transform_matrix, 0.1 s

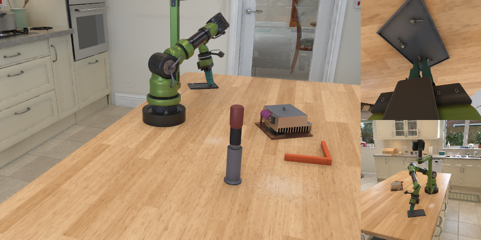R 60 504 30, 24 1 -97, -4 100 0, 11. Camera 464 -1164 485, -30 88 -36, 95 32 0
matrix: -0.971 -0.043 0.236 0.060 -0.042 0.999 0.008 0.504 -0.236 -0.002 -0.972 0.030; gripper: 0.011

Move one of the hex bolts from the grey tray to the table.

matrix: -0.970 -0.058 0.236 0.065 -0.057 0.998 0.012 0.504 -0.236 -0.002 -0.972 0.021
